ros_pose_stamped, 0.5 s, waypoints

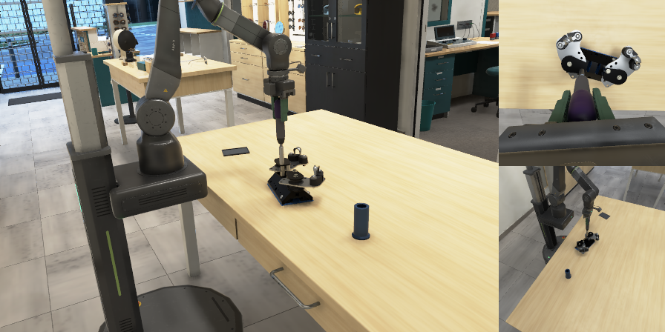R 437 -135 256, 0 0 -100, 11 -99 0, 35. Base. Camera -254 -1373 619, 39 85 -35, 90 -44 -7
pose: {position: {x: 0.4365, y: -0.1355, z: 0.2564}, orientation: {x: 0.998, y: 0.055, z: 0.000, w: 0.000}}
gripper: {position: 0.0346}
base: {forward: 0.0000, left: 0.0000, turn_left: 0.000}

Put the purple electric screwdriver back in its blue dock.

pose: {position: {x: 0.4366, y: -0.1759, z: 0.3031}, orientation: {x: 0.998, y: 0.055, z: -0.001, w: -0.001}}
gripper: {position: 0.0246}
